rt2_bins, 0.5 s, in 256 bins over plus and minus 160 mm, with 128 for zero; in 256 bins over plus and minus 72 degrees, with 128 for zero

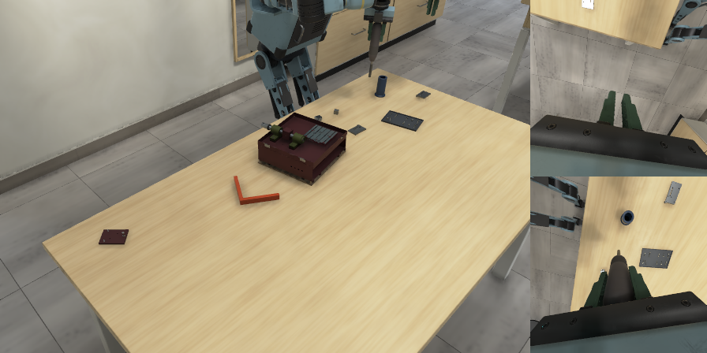R 465 -82 1059, 0 0 -100, 87 49 0, 36. L 457 378 1046, -1 -1 -100, -100 1 1, 13. Base. Camera 1416 -1661 1768, -55 55 -62, 71 71 0

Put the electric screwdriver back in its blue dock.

0 128 128 128 128 128 128 254 128 128 128 128 128 128 225 125 143 128
